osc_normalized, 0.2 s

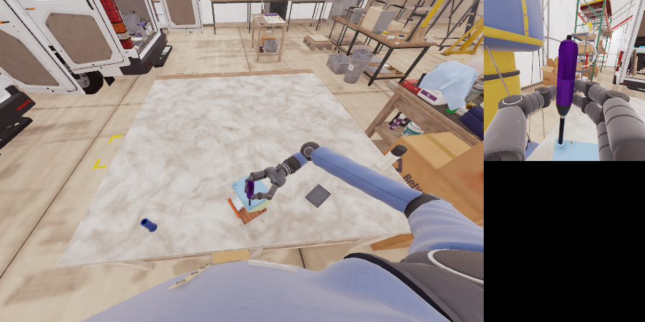R 453 -74 330, -54 84 1, 84 54 0, 23, tips 0 -23 176, 15 23 178, -15 23 178. Base. Head -4 51. Camera 130 -13 952, 62 -4 -78, -7 -100 0

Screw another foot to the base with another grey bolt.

[0.044, -0.007, 0.008, 0.016, 0.082, 0.000, 0.89, 0.000, 0.000, 0.000, 0.000, 0.000, 0.000, 0.000, 0.000, 0.000, 0.000, 0.000, 0.000, 0.000, 0.000]
